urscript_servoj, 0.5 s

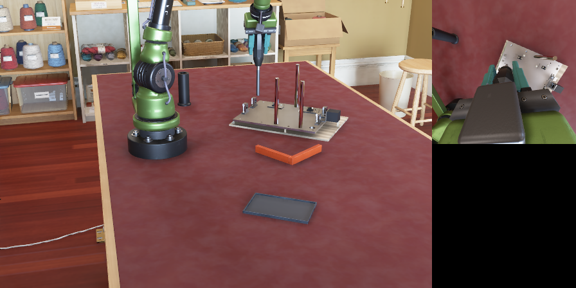R joints -29 9 -10 104 -136 -69 124, 359 211 223, 5 38 -92, 99 -13 0, 37. Camera -162 -1522 617, 20 91 -37, 98 -22 -1
servoj([-0.5058, 0.1497, -0.1701, 1.8186, -2.3658, -1.2079, 2.1711])
rq_move(155)

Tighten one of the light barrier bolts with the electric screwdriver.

servoj([-0.4613, 0.3183, -0.1133, 1.6432, -2.4147, -1.1227, 2.3301])
rq_move(200)
